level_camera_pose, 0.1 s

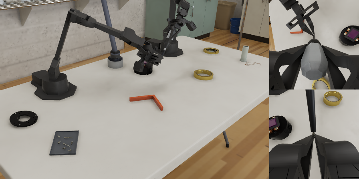R 132 581 1460, 46 74 49, 73 0 -69, 2. L 201 456 1535, -40 81 -43, -28 34 90, 33. Camera 703, 1 45 89, 100 -2 0
R533645615546574549573500431002 L550614634460581457472534590033

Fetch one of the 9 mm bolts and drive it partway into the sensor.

R533645615546574549573500431000 L550614634460581457472534590029
